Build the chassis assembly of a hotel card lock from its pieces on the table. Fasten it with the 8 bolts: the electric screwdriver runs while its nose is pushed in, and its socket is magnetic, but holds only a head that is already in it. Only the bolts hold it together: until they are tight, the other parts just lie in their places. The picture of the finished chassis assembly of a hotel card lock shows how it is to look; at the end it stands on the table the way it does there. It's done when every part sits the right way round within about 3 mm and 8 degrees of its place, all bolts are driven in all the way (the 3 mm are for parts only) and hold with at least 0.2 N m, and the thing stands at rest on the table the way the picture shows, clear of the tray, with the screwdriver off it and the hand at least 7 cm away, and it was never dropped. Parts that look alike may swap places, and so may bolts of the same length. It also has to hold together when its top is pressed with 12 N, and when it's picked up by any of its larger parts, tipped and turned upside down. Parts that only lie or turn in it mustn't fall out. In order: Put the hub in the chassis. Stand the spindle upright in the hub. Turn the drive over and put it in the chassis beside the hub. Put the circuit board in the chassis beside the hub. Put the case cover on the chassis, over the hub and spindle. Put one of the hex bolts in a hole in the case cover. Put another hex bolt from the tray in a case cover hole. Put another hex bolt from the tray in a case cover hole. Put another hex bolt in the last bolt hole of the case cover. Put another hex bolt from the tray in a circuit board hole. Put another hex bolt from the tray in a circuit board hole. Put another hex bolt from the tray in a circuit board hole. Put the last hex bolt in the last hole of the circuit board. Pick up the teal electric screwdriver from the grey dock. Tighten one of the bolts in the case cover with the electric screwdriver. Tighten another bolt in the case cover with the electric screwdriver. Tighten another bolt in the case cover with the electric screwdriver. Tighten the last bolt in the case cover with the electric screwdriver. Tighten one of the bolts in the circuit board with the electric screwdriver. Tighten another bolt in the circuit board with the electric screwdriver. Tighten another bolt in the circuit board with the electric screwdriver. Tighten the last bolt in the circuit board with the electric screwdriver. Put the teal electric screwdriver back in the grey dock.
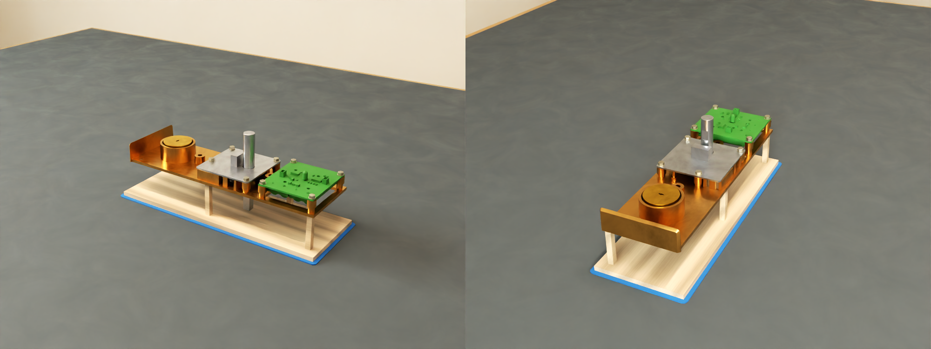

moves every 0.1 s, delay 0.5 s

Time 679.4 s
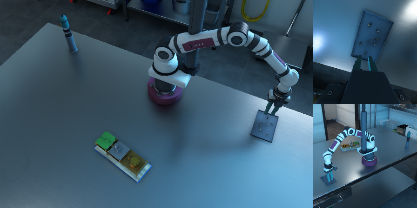C555 R631777429499600500402499521020

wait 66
R500500500500500500491
R500502500
R501504501
R501506501500499500500
R501506500
R500506500
R500506500
R500506500
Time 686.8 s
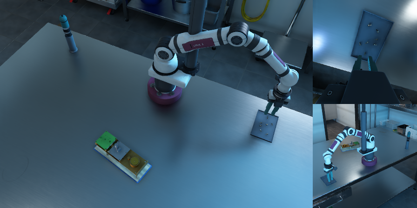C555 R631778429499600500402499521012

R501505500
R501504500
R500503500
R500503500
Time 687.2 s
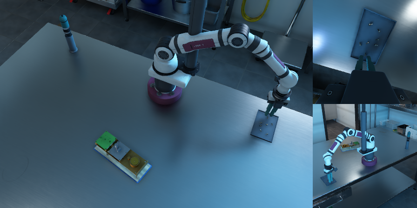C555 R631781429499600500402499520011

hold
hold
R500500500500500500489
hold
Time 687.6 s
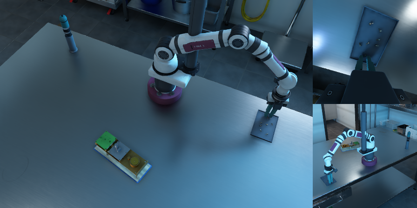C555 R631782429499600500402499520011

hold
hold
hold
hold
hold
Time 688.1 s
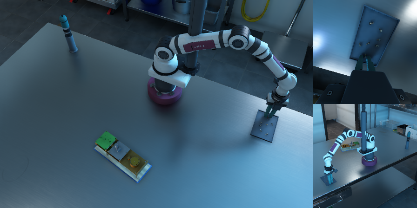C555 R631783429499600500402499520011

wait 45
R500498500
R500496500
R498493497500499500500
R495490492499497500500
R490488481496494499500
R484489470494491499500
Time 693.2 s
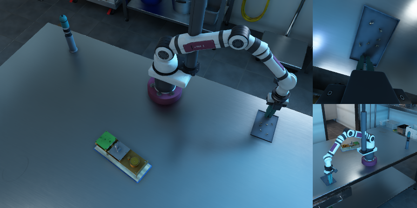C555 R632782429499600500402499520006

R476492460492488500500
R470494453489485502500
R467495450488484503500
R464495450488484505500
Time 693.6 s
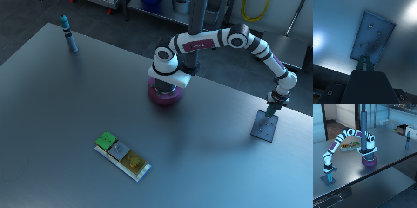C555 R629778424501600497401501514006

R461495451488484507500
R459494453488484509500
R456494456488484511500
R454493458489485512500
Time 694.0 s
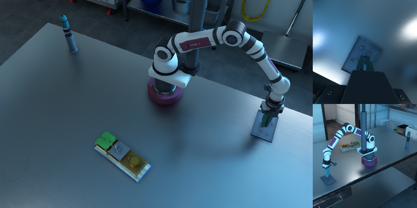C555 R619776408502599485400501495006

R452493462490485513500
R451493466491486515500
R449494470492486517500
R448494471493487519500
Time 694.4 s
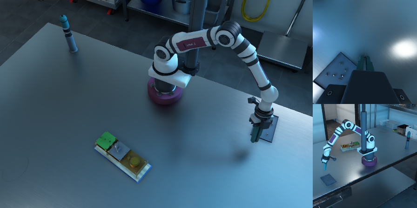C555 R602774389497595470404488473006

R445493473494488520500
R444491476495488521500
R443491481497489522500
R444491485498490523500
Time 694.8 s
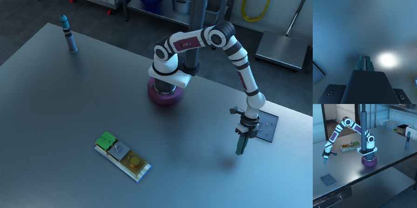C555 R580771373486588456418464455006

R444492488500490523500
R445493491502491524500
R445494495504492525500
R444494497505493526500
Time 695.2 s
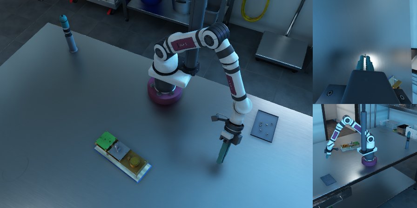C555 R557768364470579447441441445006

R443493499507494526500
R443492501509495526500
R445492504511495525500
R446492507513496525500
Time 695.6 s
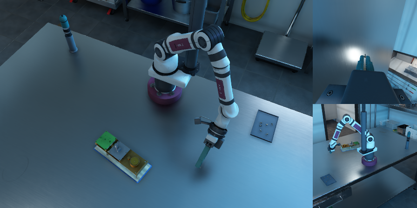C555 R534766361453569445471429436006

R447493511515498525500
R448493514516499525500
R450492517518500525500
R452492519519501524500
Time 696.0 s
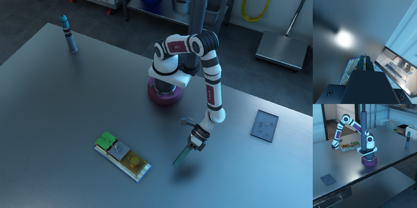C555 R511763362435557449501434425006

R455495520520502521500
R459499520520502519500
R466504519517503516500
R475508515514503512500
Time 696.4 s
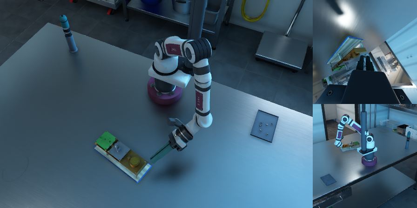C555 R492761367421545458520454414006

R482511511510502508500
R488511507507501505500
R495510504504501503500
R499507501
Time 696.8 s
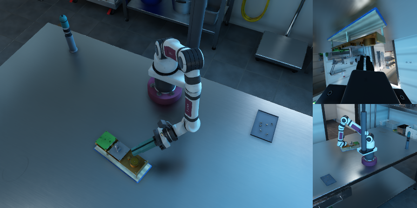C555 R475760375410532470526485405006

R500504500500500500500
hold
hold
hold
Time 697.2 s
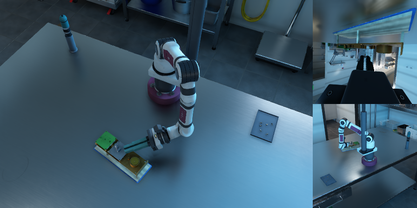C555 R469764378407526476525498403006

hold
hold
hold
hold
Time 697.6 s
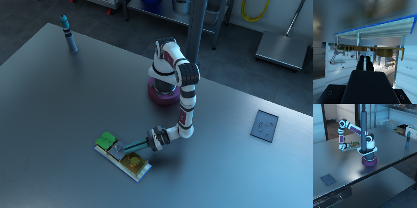C555 R469765378407526476525498403006

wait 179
R500501500
R500501500500500499500
R500502500
R500503500
R500503499
R500502499
R500502500
hold
R500502500500500499500
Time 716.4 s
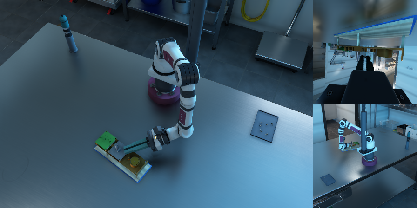C555 R469766378407527476525498403006

R500502500
R500502501500501499500
R500500500500500500500
hold
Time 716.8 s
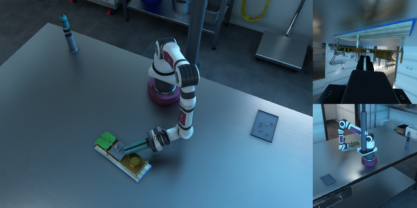C555 R469767378407527476525498403006

hold
hold
hold
hold
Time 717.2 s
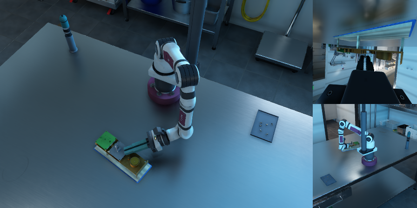C555 R469767378407528476524497403006

hold
hold
hold
hold
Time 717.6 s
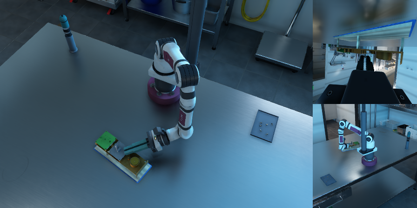C555 R469767378407528476525497403006

hold
hold
hold
hold
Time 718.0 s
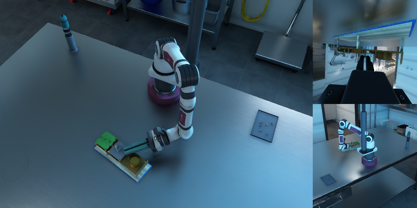C555 R469767378407528476525497403006

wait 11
R500500501500500499500
R500499501500501499500
R500498500500502500500
R500499500500503501500
R500500500500503501500
hold
R500501500
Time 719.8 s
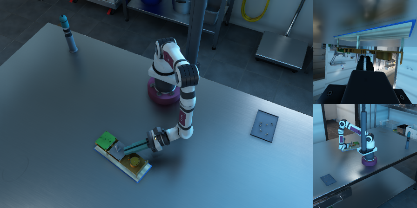C555 R469767378407528476525497403006

hold
R500501500
R500502500500500499500
R500502500
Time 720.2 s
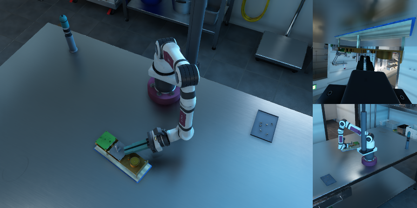C555 R469767378406527479521497402006

R500502500500501499500
hold
R500501499500500499500
R500501500
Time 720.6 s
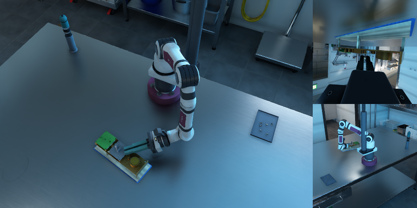C555 R469767378406528479521497402006

R500502500
hold
R500500500
hold
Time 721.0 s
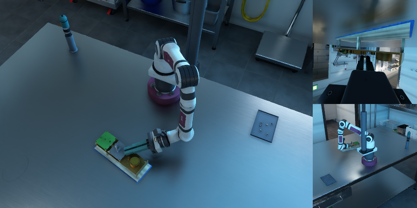C555 R469768378406529480520497402006

hold
hold
hold
hold
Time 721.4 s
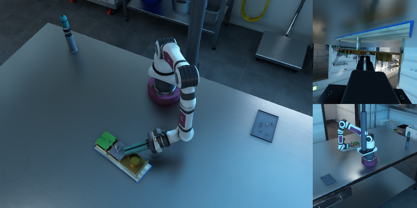C555 R469768378406529480520497402006

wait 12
R500500500500500500514
R500500500500500500504
hold
hold
hold
hold
hold
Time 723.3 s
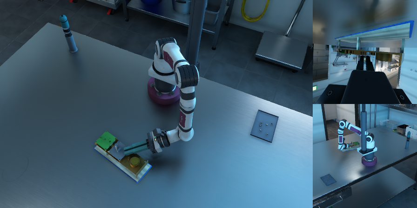C555 R469768378407529480520497402010

hold
hold
hold
hold
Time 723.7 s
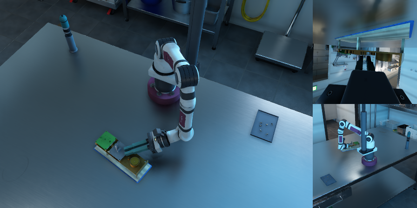C555 R469768378407529480520497402010

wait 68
R501499500
R503498500
R505496500499500500500
R508492499497500499500
R511484496494500497500
R515479491489500493500
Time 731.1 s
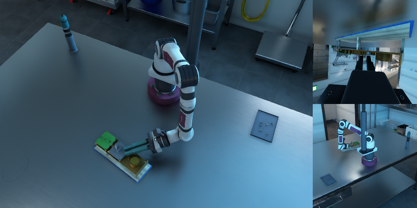C555 R469768378407529480520497402010

R521482486482501489500
R528489482476502486500
R535498479472503482500
R541504477470504478510
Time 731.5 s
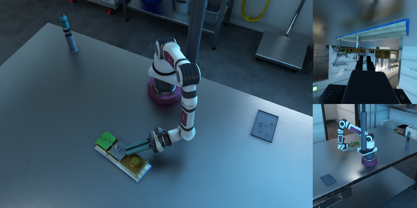C555 R472765378407530479520494402010

R546507478469506475500
R549508480471508473500
R550508483473509472500
R550508485475510471500
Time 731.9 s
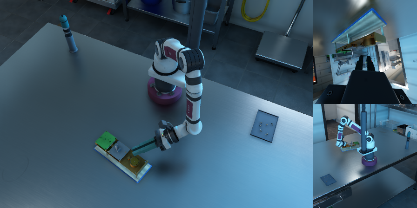C555 R482759371412538471515464408010

R551508489477512470500
R553508492479514469500
R555508495482515469500
R556508496485517469500
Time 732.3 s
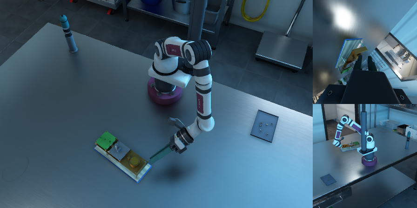C555 R504762362427554458483426435020

R555507500488518470500
R556507503489519470500
R557507506491520471500
R557507509494521472500
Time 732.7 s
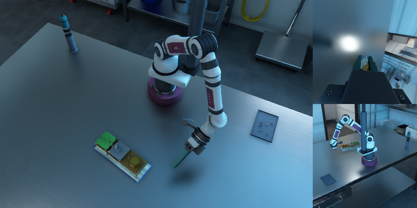C555 R524765358442566452446425462020

R557507512497522472500
R556508515499523473500
R556509518501524475500
R555509521502525477500
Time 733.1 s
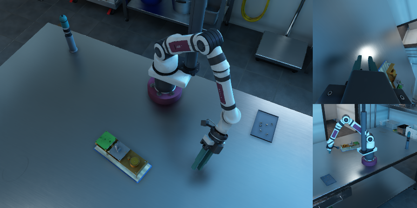C555 R547767358460578452413451493020

R555509524504526478500
R555507527506527479500
R554506531508528482500
R552505535509528484500
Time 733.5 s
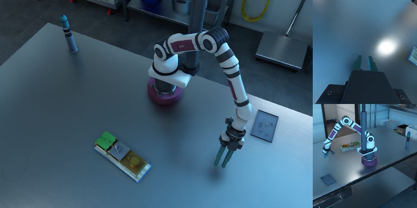C555 R573769365478589460405490530020

R550507539510528486500
R548507541511529488500
R545507542511529491500
R540507541511527493500
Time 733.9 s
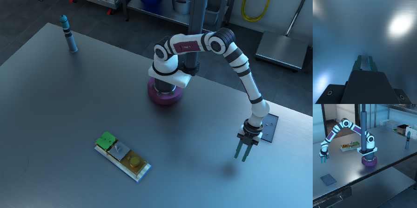C555 R594772375491596472424511564020

R533507537510523496500
R526506530508518498500
R517504520506512498500
R510503512504507499500
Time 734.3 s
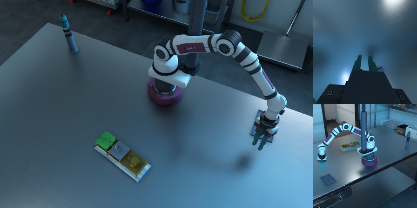C555 R611774389497599486454511588020

R504502505502503499500
hold
hold
hold
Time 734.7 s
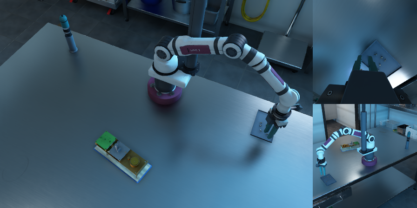C555 R624776404500600499484501599020

hold
hold
hold
hold
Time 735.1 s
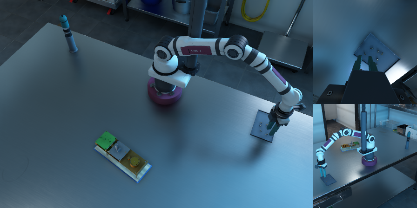C555 R625777405500600501487499599020

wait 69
R500500500500500500491
R500502500
R500504500
R500505500
R501506500
R501506499
R500506499
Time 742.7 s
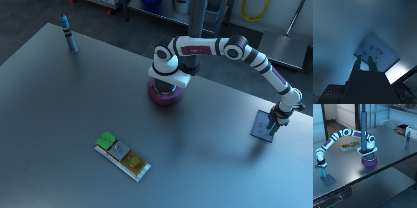C555 R625777405501600501487499599012

R500506499
R500506500
R500505500
R500505500
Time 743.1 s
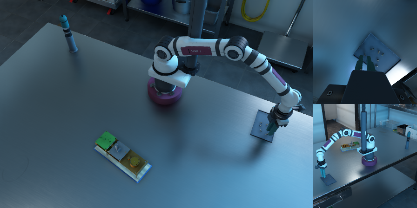C555 R625780405500600501487499599011

R500504500
hold
hold
R501500500500500500489
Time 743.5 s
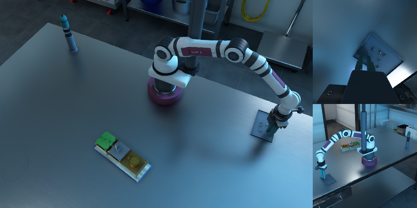C555 R625782405500600501487499599011

hold
hold
hold
hold
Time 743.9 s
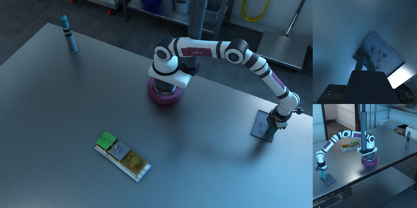C555 R625783405501600501487499599011

hold
hold
hold
hold
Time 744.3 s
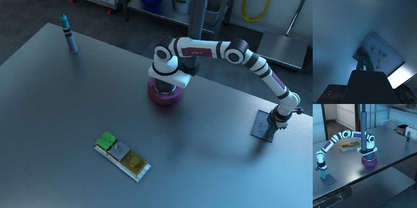C555 R626783405500600501487499599006

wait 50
R500498500
R499495500500499500500
R498490498500498500500
R495486494499497500500
R488481486497493501500
R480480478495488501500
R472483469493483502500
R464487463491480504500
R457492460490477506500
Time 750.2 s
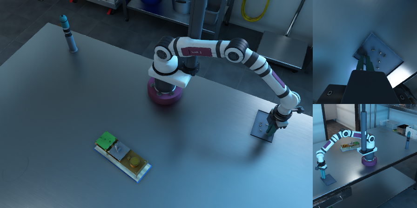C555 R625779404501600500484500599006

R453496460489474508500
R450497463490474511500
R448497465491475513500
R445496467491475515500
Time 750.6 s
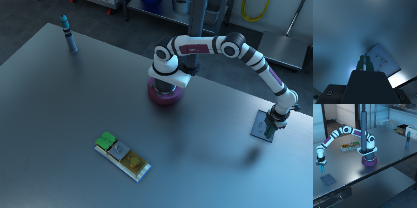C555 R616773394501600493467507594006

R444495470492475516500
R444494474494476518500
R444494477495477520500
R444494480497477522500
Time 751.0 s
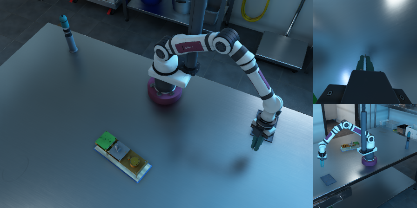C555 R595770376494597476431513571006

R442494483499478523500
R441494487500479524500
R441496490502480525500
R442496492504480526500
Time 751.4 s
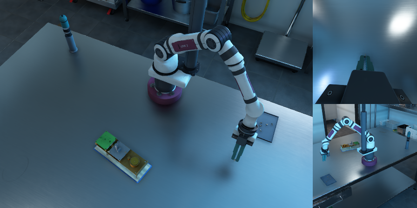C555 R573768365483592464409500542006

R443495495506481527500
R443495499509483528500
R443494503511484529500
R443493507513485528500
